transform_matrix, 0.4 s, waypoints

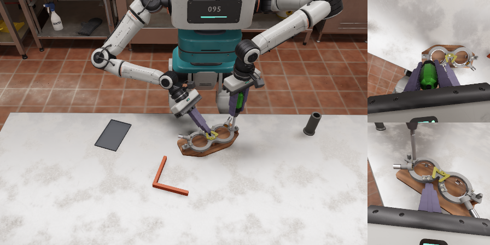R 428 -23 25, 48 59 -64, 78 -63 0, 0. L 440 77 159, 0 0 -100, 56 -83 0, 33. Base. Camera 1245 -138 984, -67 2 -74, 2 100 0
right matrix: 0.408 0.775 0.482 0.428 0.497 -0.632 0.595 -0.023 0.766 -0.003 -0.643 0.025; gripper: 0.000
left matrix: 0.831 0.556 -0.002 0.440 0.556 -0.831 -0.001 0.077 -0.002 0.000 -1.000 0.159; gripper: 0.033
base: 0.000 0.000 0.000

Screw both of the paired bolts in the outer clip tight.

right matrix: 0.431 0.772 0.468 0.426 0.513 -0.636 0.577 -0.027 0.743 -0.009 -0.670 0.011
left matrix: 0.831 0.556 -0.002 0.434 0.556 -0.831 -0.003 0.074 -0.004 0.001 -1.000 0.168; gripper: 0.010
